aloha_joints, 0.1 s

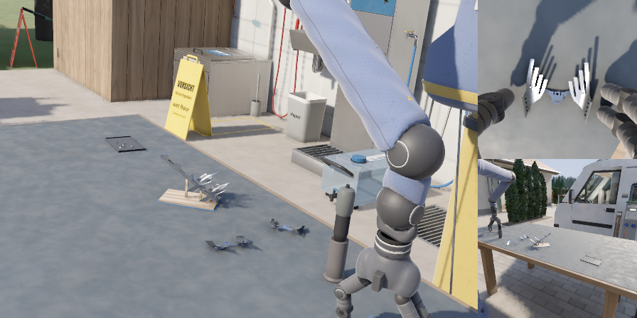R joints 87 1 -123 81 -61 7 72, 709 106 29, -11 -6 -99, -16 99 -4, 104, tips 0 -64 176, 15 62 178, -15 62 178. Torso joints 827. Base. Camera 1582 558 657, -69 -65 -32, -71 70 8
[1.515, 0.023, -2.150, 1.410, -1.058, 0.124, 1.249, 0.68, 0.000, -0.064, 0.176, 0.015, 0.062, 0.178, -0.015, 0.062, 0.178, 0.827, 0.000, 0.000, 0.000]

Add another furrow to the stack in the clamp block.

[1.512, 0.023, -2.151, 1.408, -1.056, 0.122, 1.248, 0.68, 0.000, -0.064, 0.176, 0.015, 0.063, 0.178, -0.015, 0.063, 0.178, 0.828, 0.000, 0.000, 0.000]
